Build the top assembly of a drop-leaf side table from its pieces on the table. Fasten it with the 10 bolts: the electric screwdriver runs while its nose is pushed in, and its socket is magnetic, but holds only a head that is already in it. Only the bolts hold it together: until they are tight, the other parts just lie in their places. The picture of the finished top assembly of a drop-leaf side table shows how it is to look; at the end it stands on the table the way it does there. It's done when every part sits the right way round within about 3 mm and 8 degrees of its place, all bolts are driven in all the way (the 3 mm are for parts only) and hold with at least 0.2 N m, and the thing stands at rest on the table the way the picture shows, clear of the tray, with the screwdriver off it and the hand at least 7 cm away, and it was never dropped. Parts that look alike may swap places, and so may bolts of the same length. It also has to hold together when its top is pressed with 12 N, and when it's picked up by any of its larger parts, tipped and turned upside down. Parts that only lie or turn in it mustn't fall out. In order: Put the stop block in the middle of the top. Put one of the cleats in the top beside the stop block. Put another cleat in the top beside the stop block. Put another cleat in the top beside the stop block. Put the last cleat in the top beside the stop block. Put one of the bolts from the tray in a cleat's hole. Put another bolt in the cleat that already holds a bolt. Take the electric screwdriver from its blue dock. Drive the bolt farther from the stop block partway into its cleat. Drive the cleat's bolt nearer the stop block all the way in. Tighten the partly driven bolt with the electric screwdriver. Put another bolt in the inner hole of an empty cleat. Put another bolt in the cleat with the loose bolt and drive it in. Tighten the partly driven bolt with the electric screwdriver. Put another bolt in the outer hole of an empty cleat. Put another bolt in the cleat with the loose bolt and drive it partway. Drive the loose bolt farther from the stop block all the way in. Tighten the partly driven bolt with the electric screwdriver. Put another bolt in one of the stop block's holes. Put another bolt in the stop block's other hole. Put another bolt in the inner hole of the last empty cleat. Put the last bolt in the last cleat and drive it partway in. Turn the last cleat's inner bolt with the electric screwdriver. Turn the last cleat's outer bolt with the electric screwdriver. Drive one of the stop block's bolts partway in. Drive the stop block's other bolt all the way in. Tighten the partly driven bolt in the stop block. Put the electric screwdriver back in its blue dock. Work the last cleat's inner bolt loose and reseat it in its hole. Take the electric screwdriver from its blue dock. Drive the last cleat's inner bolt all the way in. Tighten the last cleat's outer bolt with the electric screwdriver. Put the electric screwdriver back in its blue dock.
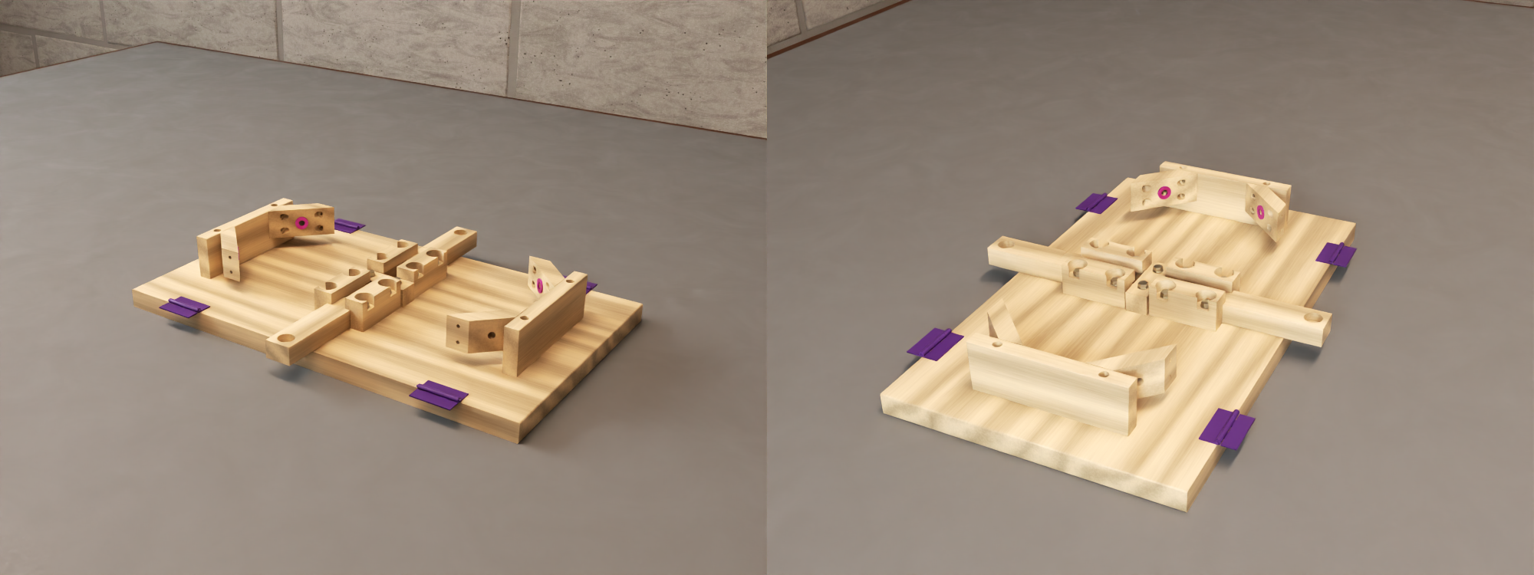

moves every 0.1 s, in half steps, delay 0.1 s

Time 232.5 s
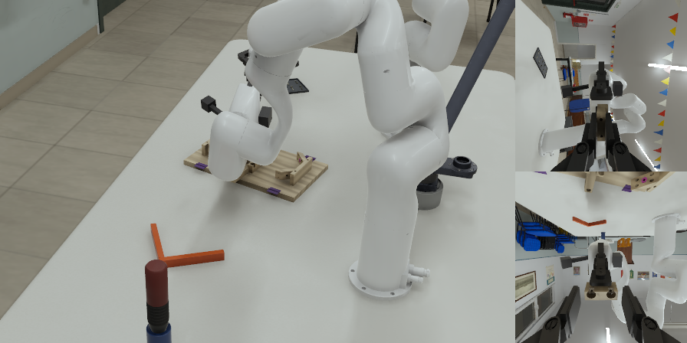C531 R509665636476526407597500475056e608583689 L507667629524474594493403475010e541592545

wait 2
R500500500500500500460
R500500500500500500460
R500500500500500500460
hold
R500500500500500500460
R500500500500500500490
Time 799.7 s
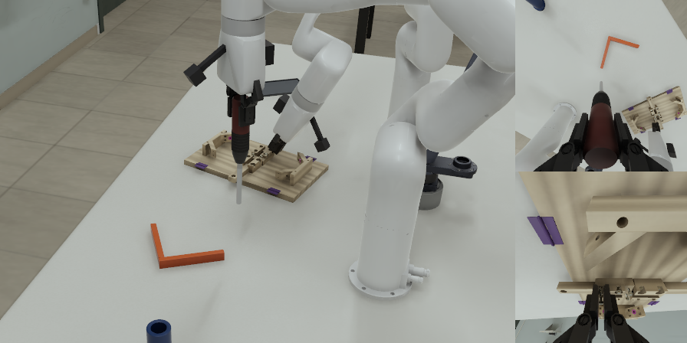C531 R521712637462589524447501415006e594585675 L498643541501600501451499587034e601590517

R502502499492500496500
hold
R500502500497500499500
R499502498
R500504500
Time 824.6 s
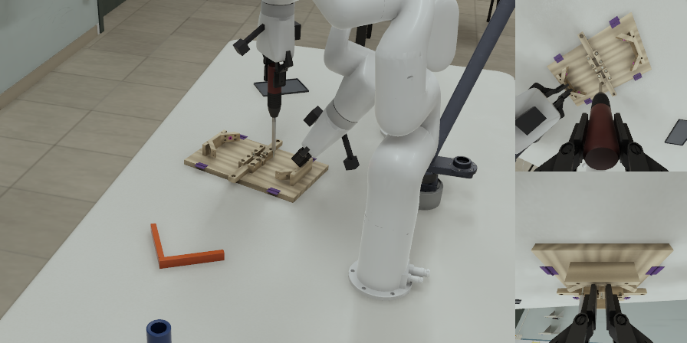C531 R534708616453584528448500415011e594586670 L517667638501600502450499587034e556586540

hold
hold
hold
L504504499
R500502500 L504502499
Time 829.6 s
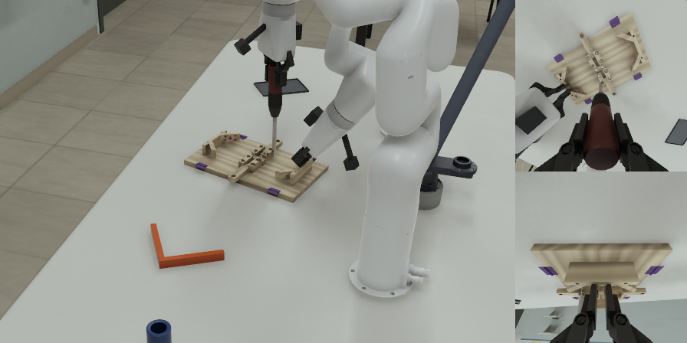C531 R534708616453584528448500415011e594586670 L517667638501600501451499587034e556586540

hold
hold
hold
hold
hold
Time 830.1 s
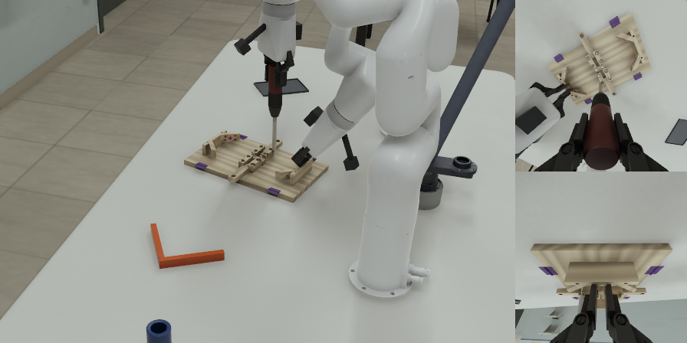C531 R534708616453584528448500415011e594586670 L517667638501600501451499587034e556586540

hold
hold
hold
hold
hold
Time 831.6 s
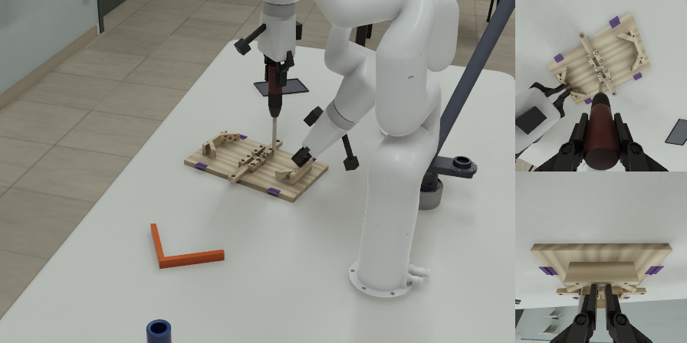C531 R534708616453584528448500415011e594586670 L517667638501600501451499587034e556586540

hold
hold
hold
hold
hold
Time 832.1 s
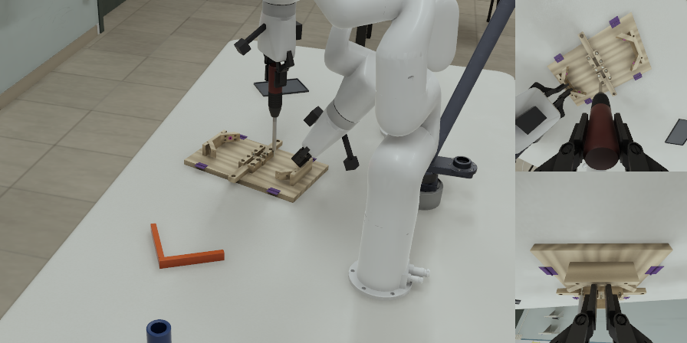C531 R534708616453584528448500415011e594586670 L517667638501600501451499587034e556586540

hold
hold
hold
hold
hold
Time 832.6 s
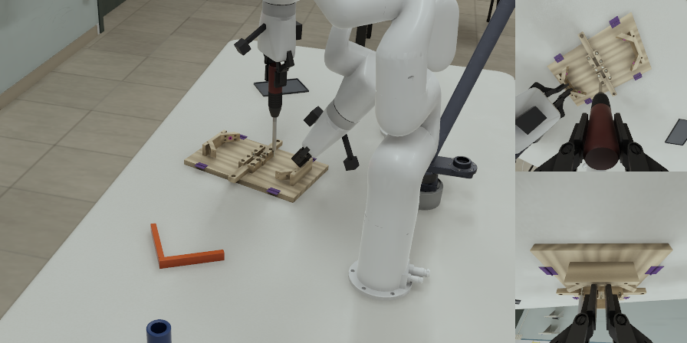C531 R534708616453584528448500415011e594586670 L517667638501600501451499587034e556586540

hold
hold
hold
hold
hold
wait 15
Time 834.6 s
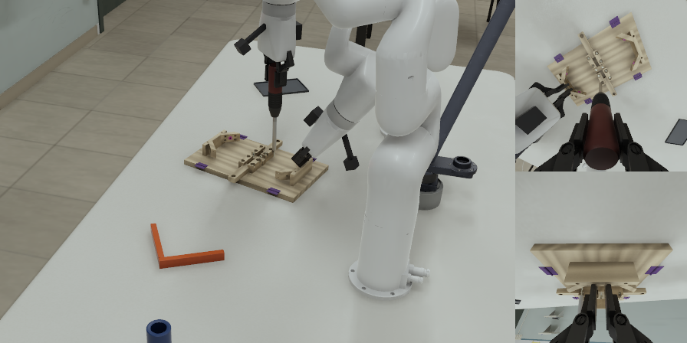C531 R534708616453584528448500415011e594586670 L517667638501600501451499587034e556586540

hold
hold
hold
hold
hold
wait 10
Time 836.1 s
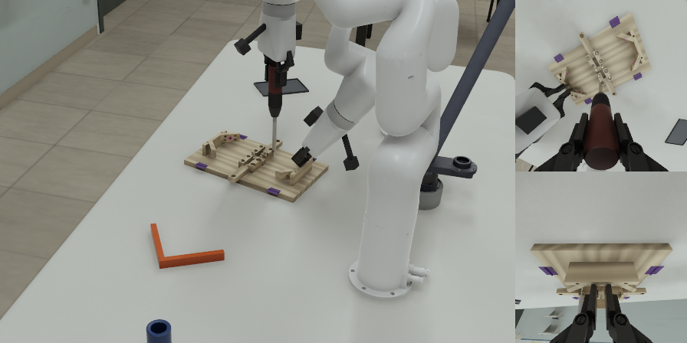C531 R534708616453584528448500415011e594586670 L517667638501600501451499587034e556586540

hold
hold
L500494500
L500488500
L500482500
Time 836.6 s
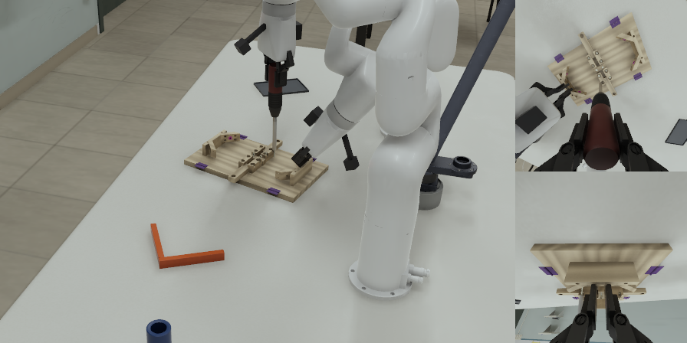C531 R534708616453584528448500415011e594586670 L518666638501600501451499587034e556586540

L500478500
L498478501
L498480501
L500486500
L499488504
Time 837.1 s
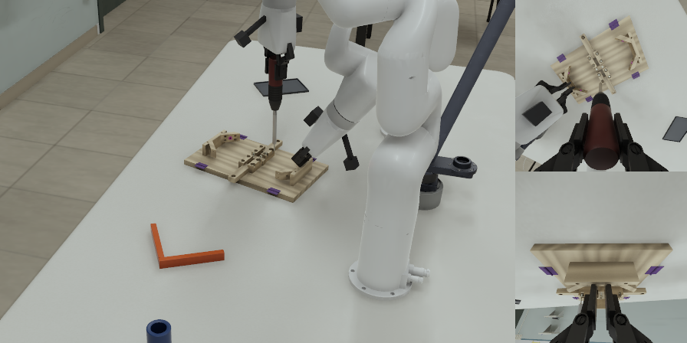C531 R534708616453584528448500415011e594586670 L517662638501600501451499587034e557585540

L500492506499500503500
L500496506499500504500
L502496506499500504500
hold
hold
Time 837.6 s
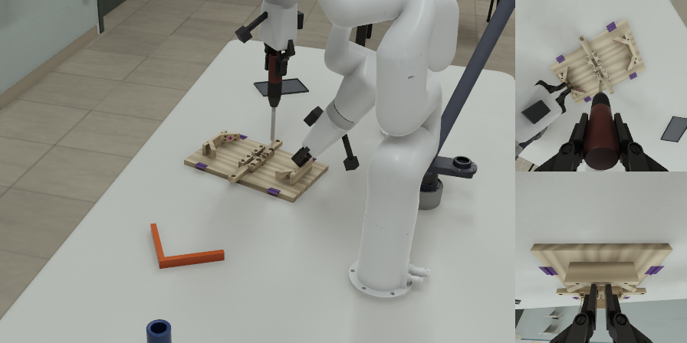C531 R534708616453584528448500415011e594586670 L517660639498600501450498587034e557586540

hold
hold
hold
hold
hold
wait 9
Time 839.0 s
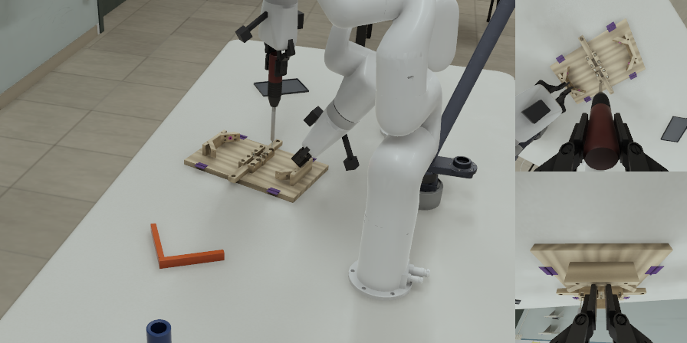C531 R534708616453584528448500415011e594586670 L517660639498600501450498587034e557586540

hold
hold
hold
hold
hold
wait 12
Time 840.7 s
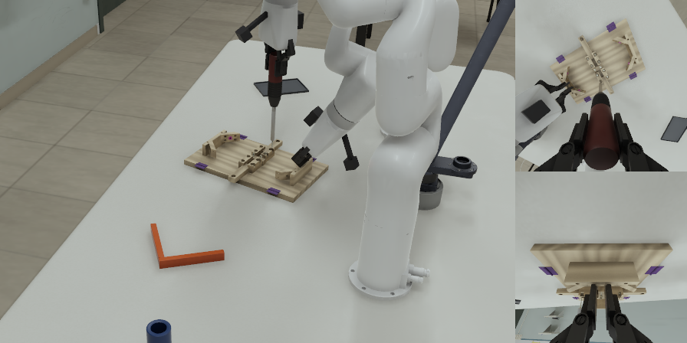C531 R534708616453584528448500415011e594586670 L517660639498600501450498587034e557586540

hold
hold
hold
hold
hold
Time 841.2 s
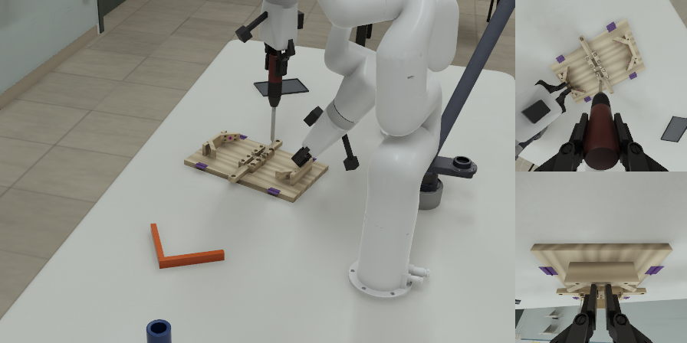C531 R534708616453584528448500415011e594586670 L517660639498600501450498587034e557586540

hold
hold
hold
hold
hold
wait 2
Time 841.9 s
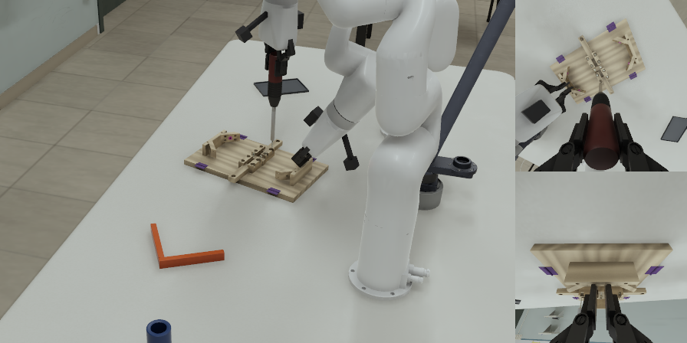C531 R534708616453584528448500415011e594586670 L517660639498600501450498587034e557586540

hold
hold
hold
hold
hold
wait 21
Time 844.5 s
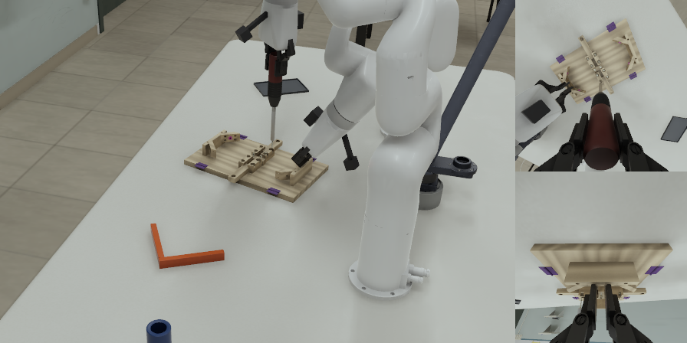C531 R534708616453584528448500415011e594586670 L517660639498600501450498587034e557586540

hold
hold
hold
hold
hold
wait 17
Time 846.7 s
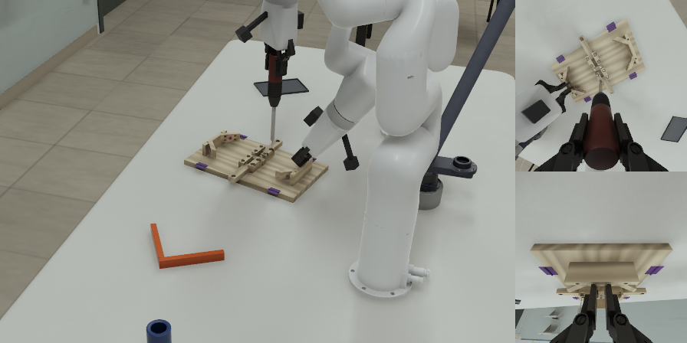C531 R534708616453584528448500415011e594586670 L517660639498600501450498587034e557586540

hold
hold
hold
hold
hold
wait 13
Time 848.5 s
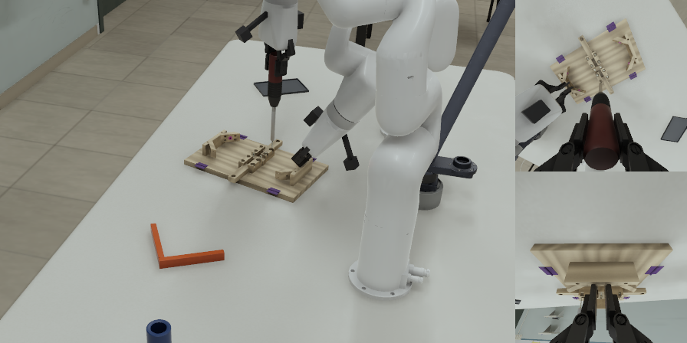C531 R534708616453584528448500415011e594586670 L517660639498600501450498587034e557586540

hold
hold
hold
hold
hold
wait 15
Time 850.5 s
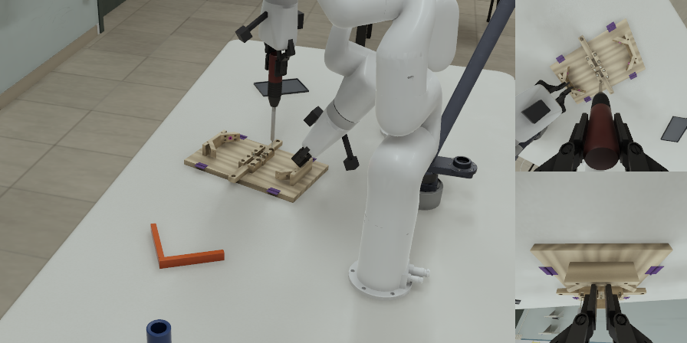C531 R534708616453584528448500415011e594586670 L517660639498600501450498587034e557586540

hold
hold
hold
hold
hold
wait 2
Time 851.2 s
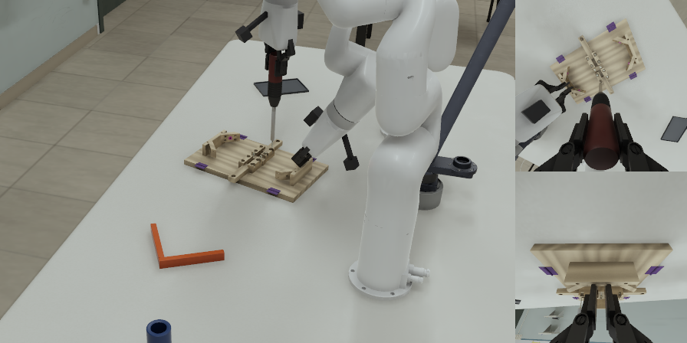C531 R534708616453584528448500415011e594586670 L517660639498600501450498587034e557586540

hold
hold
hold
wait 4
L498500501
L498502501
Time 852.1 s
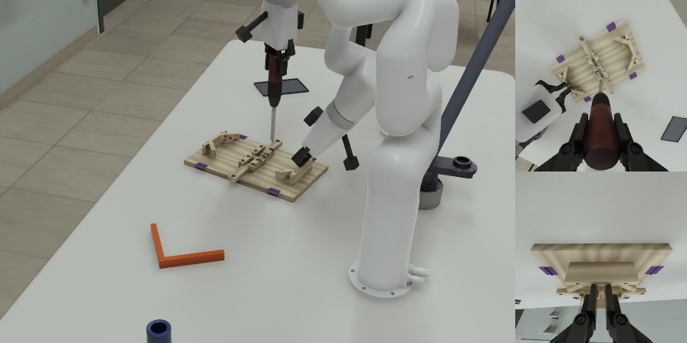C531 R534708616453584528448500415011e594586670 L517661639498600501451498587034e557586540

L498506501
L498506501
L497506499
L497504499
L499504498
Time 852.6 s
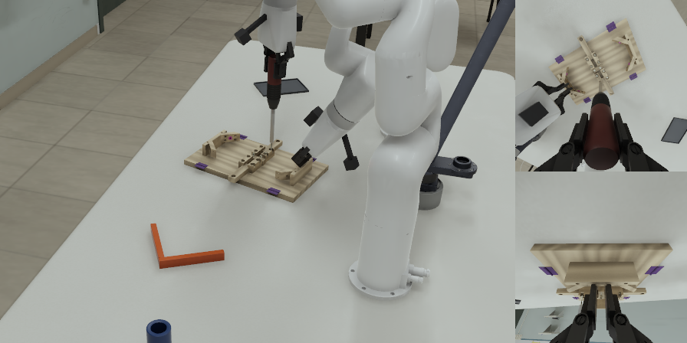C531 R534708616453584528448500415011e594586670 L517662639498600501451498587034e556586541

L500504500
L500502500
hold
hold
L500498500
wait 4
L502500499
hold
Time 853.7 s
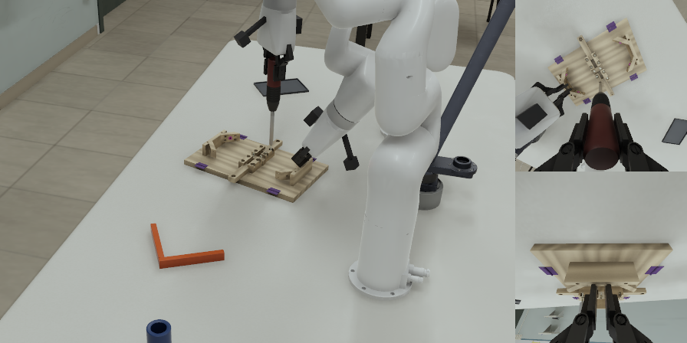C531 R534708616453584528448500415011e594586670 L517663639498600501450498587034e556586541

L500500500
hold
L500500500
L500502500
hold
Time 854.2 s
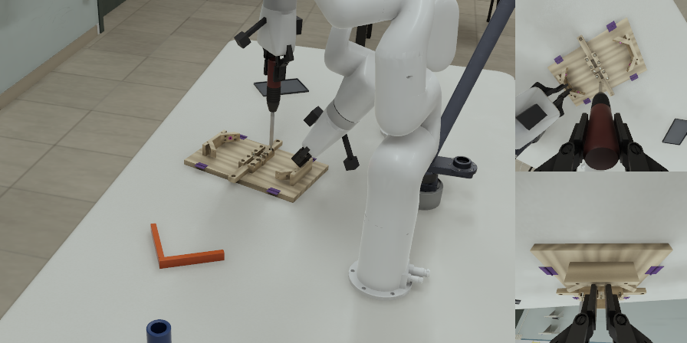C531 R534708616453584528448500415011e594586670 L517664639498600501450498587034e556586541

L500500500
L500500500
hold
L500500500
L500500500
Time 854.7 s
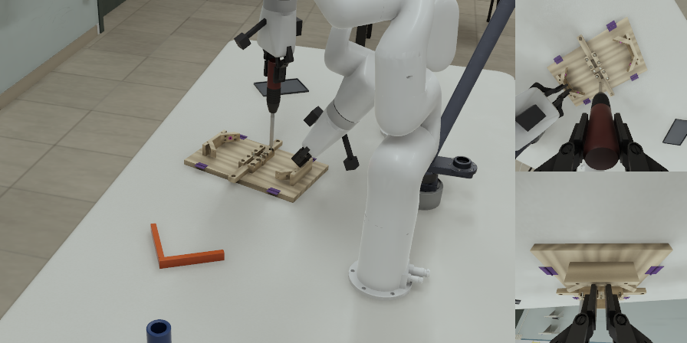C531 R534708616453584528448500415011e594586670 L517665639498600501450498587034e556586541

L500500500
L500500500
hold
hold
L498498501
hold
